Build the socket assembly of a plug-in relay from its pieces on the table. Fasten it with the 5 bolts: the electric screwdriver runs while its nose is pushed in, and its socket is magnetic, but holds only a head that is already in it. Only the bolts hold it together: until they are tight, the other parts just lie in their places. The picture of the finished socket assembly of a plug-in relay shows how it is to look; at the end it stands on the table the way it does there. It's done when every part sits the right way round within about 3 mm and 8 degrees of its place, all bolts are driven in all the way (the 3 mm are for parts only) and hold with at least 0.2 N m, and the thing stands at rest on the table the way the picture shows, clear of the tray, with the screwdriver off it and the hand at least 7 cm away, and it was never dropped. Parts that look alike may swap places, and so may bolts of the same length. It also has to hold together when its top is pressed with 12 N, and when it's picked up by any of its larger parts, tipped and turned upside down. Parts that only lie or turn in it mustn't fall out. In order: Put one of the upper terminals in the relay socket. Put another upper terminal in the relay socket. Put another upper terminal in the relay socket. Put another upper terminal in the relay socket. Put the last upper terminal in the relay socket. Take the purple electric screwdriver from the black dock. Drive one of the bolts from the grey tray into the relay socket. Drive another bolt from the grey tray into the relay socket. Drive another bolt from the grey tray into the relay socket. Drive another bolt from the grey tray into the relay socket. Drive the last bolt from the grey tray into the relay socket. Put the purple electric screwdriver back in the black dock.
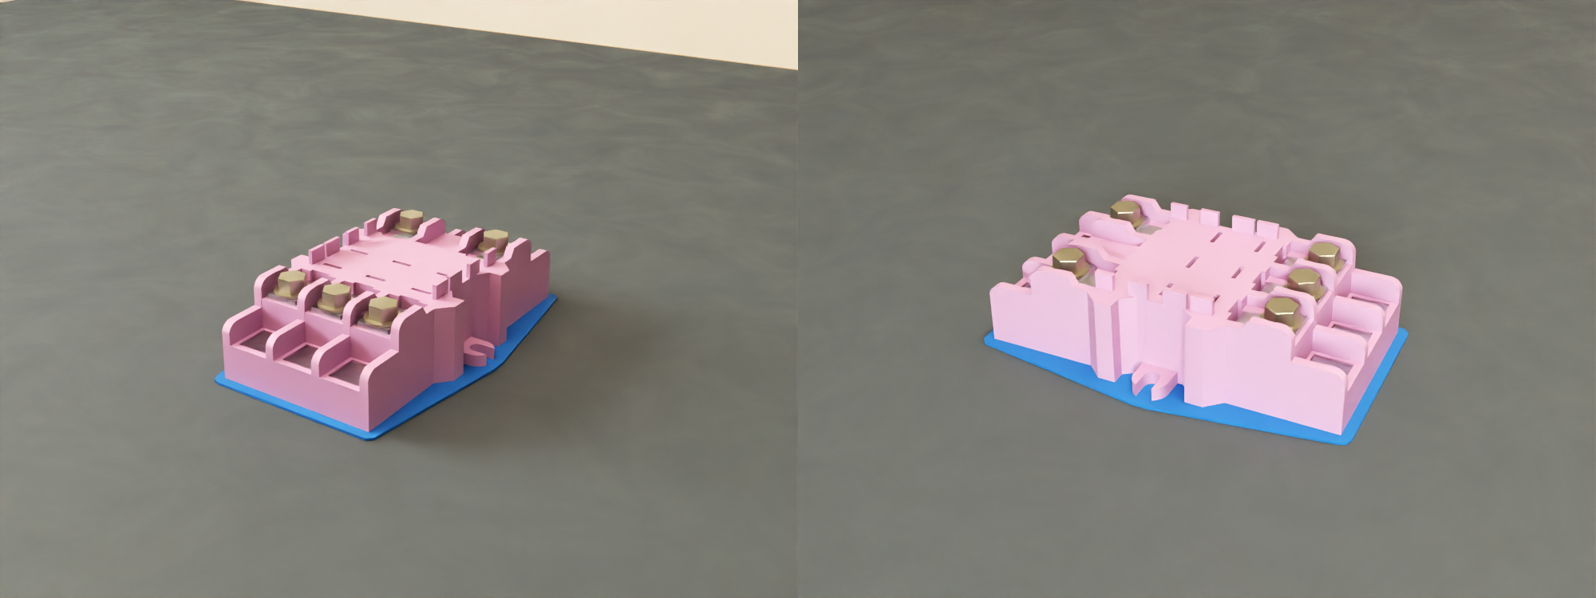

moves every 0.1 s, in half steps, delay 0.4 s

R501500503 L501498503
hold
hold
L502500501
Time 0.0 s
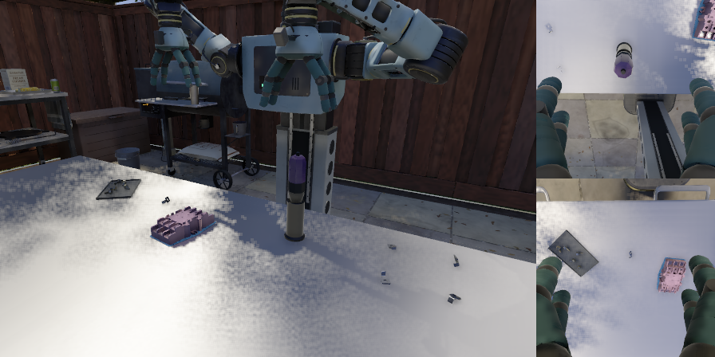C520 R437513475501600500588500453112t519434631i519566631m481566631r481434631e412455549 L516519409501600500413501549111t519566631i519434631m481434631r481566631e585496420

hold
R502498501
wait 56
R491500504499506502500
R472500506496516503500
R444502512494530504500e493512530
R418506519491544504500
R395512529491558504500e490530558
R380522542489570503500e489542569
R371536550488580501500
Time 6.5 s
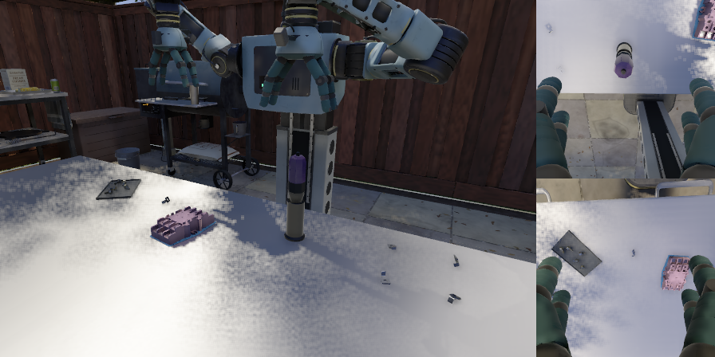C520 R435513476500600499586500448112t519434631i519566631m481566631r481434631e412456550 L516519409501600500413501549111t519566631i519434631m481434631r481566631e585496420

R373556558490584497500e483570572 L501498503
R386578560494586495500
R405598557496584491500
R432616544499578488500e480604535
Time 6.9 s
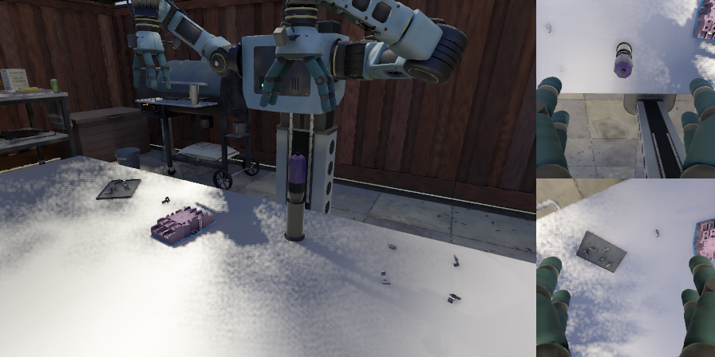C520 R416515481498600494563497422112t519434631i519566631m481566631r481434631e409461559 L516519409501600500413501549111t519566631i519434631m481434631r481566631e585496420

R459628526504568488500e479608514
R486634509507558490500e477610493
R511630492509548491500
R528620476510538494500e478598464
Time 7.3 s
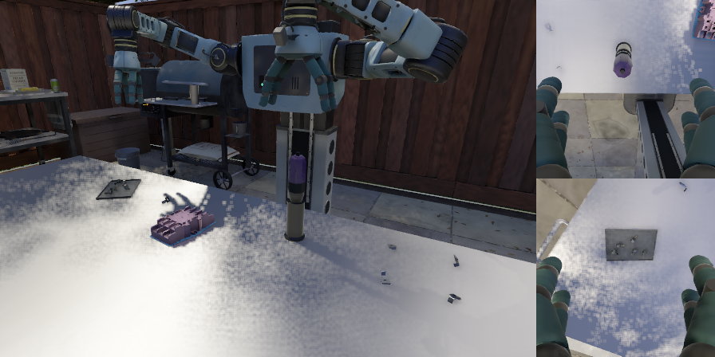C520 R396529490499599490517490402112t519434631i519566631m481566631r481434631e406476571 L516519409501600500413501549111t519566631i519434631m481434631r481566631e585496420

R540606466508528497500e480584451 Le500496500
R545588460508520502500e483566446
R544572462508512506500
R538552466505508507500e489538452
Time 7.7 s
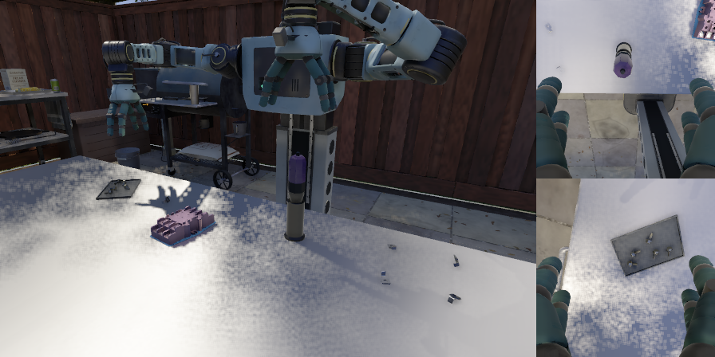C520 R393552492504600493482494402112t519434631i519566631m481566631r481434631e402494572 L516519409501600500413501549111t519566631i519434631m481434631r481566631e584497420

R531538475504504506500
R520522483
R513510493501502503500
R505502498
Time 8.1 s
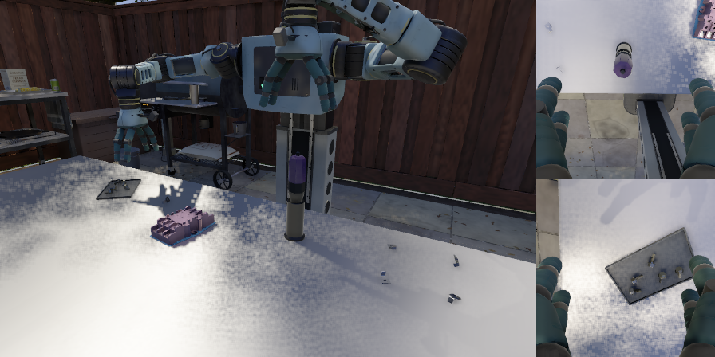C520 R400567485503600498471499404112t519434631i519566631m481566631r481434631e399507564 L516519409501600500413501549111t519566631i519434631m481434631r481566631e585497420

hold
hold
hold
hold
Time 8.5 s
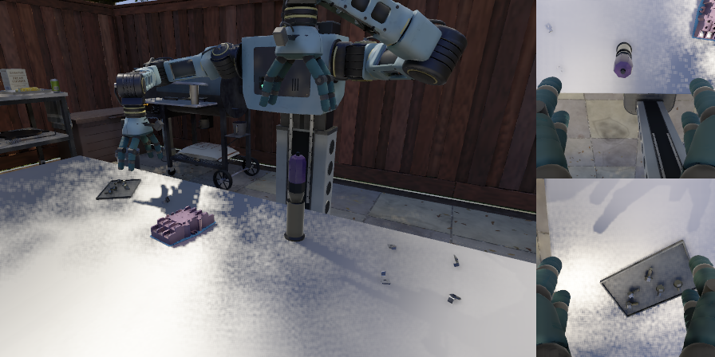C520 R403571482501600499469500405112t519434631i519566631m481566631r481434631e399511559 L516519409501600500413501549111t519566631i519434631m481434631r481566631e584497420

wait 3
L500502504504500502500
L498508512510500507500
L493516523520500513500e514510503
L488522537533500519500
L483524550546498528500
L481522560558494536500e538532513
L474510568570488543500
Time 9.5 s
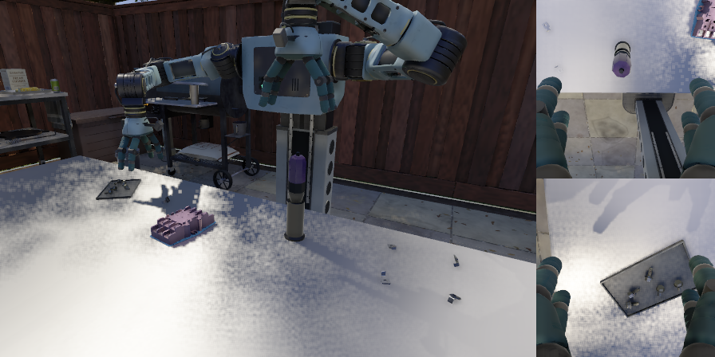C520 R403571482501600499469500405112t519434631i519566631m481566631r481434631e399511559 L516519410500600502413499549111t519566631i519434631m481434631r481566631e585497420

L471492569581480548500
L468468562591470554500e558538528
L469444543599458558500
L470420509608444558500
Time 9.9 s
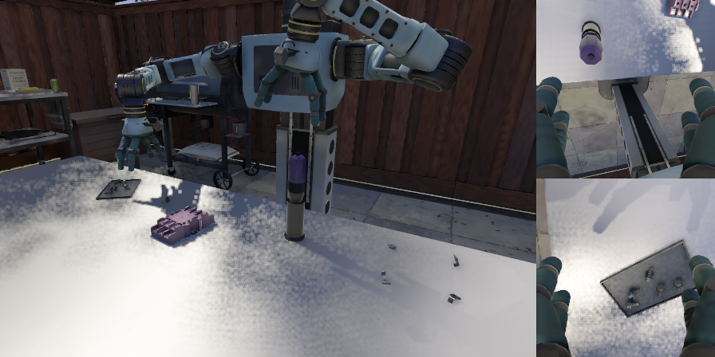C520 R403572482501600499469500405112t519434631i519566631m481566631r481434631e399510559 L512523418486596525414475545111t519566631i519434631m481434631r481566631e589501421

L480406465614430554500
L493404413619418548500
L511418360623406541500
L534448313628396532500
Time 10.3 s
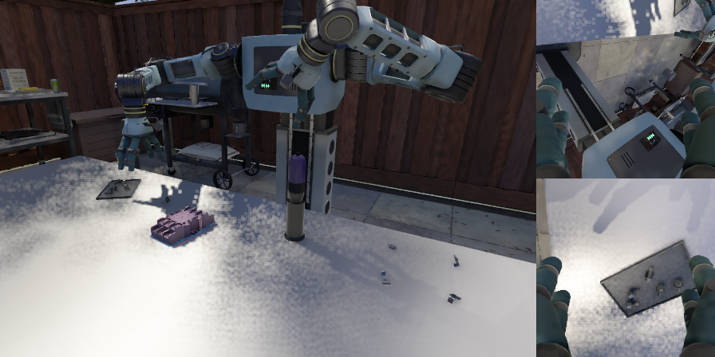C520 R403572482501600499469500405112t519434631i519566631m481566631r481434631e399511559 L506519430454564562424436509111t519566631i519434631m481434631r481566631e599508426

L563492278629388519500
L595546263632386505500
L626602273633386494500
L654650302633390485500
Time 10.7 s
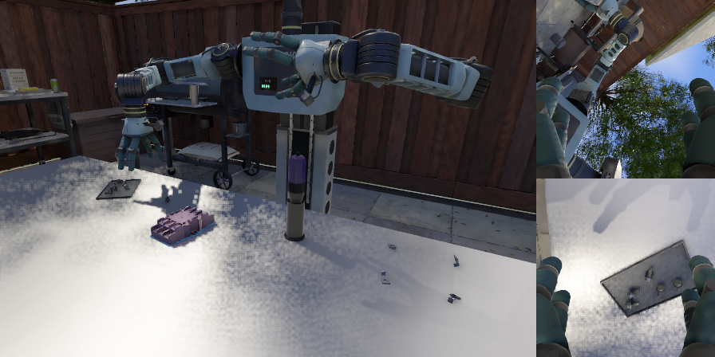C520 R403571482501600499469499405112t519434631i519566631m481566631r481434631e399511559 L503501418415501553458437434111t519566631i519434631m481434631r481566631e611511434

L670688349634396477500e528426537
L681710406635404470500e516420526
Re499496497 L678710465632412467500
L658682507618424467500
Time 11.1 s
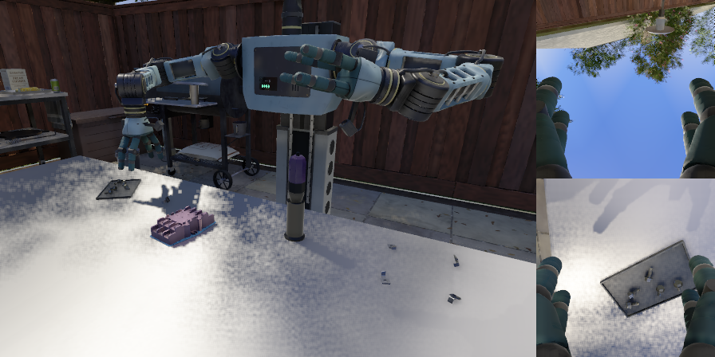C520 R403571482501600499469500405112t519434631i519566631m481566631r481434631e399511559 L517505377404481480520505402111t519566631i519434631m481434631r481566631e622505444

L645646532600442455500
L641612545582462441500
L642588560571480436500
L634566571567490440500
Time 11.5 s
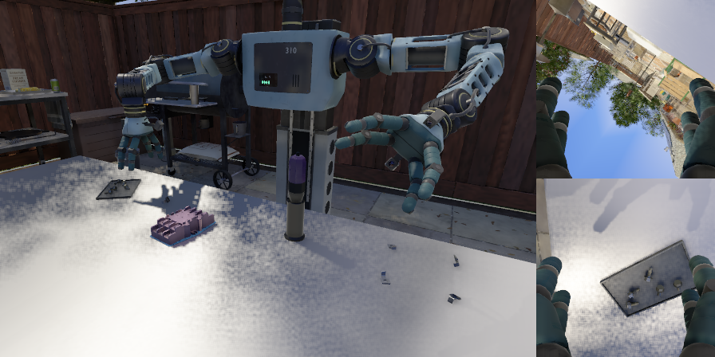C520 R403571482500600499469500405112t519434631i519566631m481566631r481434631e399509558 L547540356433531433569558457111t519566631i519434631m481434631r481566631e626492450

L614544579564498450500e490482493
L594524580561500460500
L573512576555502468500
L556502567546504476500
